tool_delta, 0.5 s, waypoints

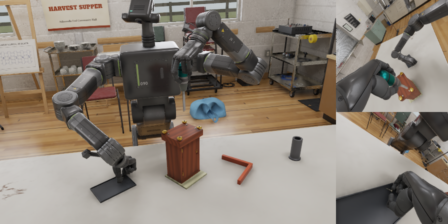R -213 653 857, -1 100 0, 15 0 99, 3, tips 17 34 106, 18 61 108, 6 43 74, -10 41 66, -21 39 60. L 41 276 940, -4 100 -3, 79 5 61, 26, tips 15 -28 124, 23 -68 125, 6 -70 125, -10 -43 56, -21 -42 51. Base. Camera 654, -2 40 92, 100 5 0

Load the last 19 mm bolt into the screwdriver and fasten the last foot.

R501490500500500535499t500500500i499500500m500500500r500500500l500500500 L500500499500500501485t503473490i498512497m500515495r500500500l501501501 B500501500
